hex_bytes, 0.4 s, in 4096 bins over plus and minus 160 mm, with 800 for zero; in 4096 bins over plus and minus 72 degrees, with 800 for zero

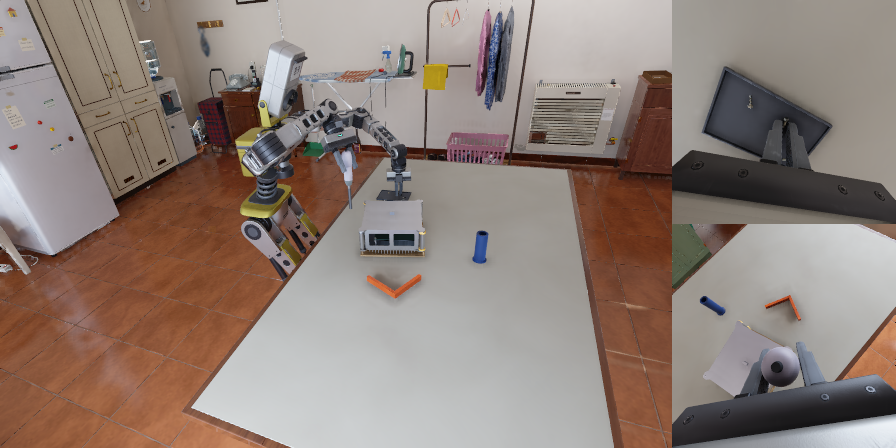R -5 521 1226, 29 82 -50, -86 0 -51, 35. L 219 858 1652, -1 100 0, 100 1 -9, 7. Base. Camera 873, -5 52 85, 100 9 0

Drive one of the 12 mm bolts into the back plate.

800800800800800800DD77FE806809800800800F36800800800
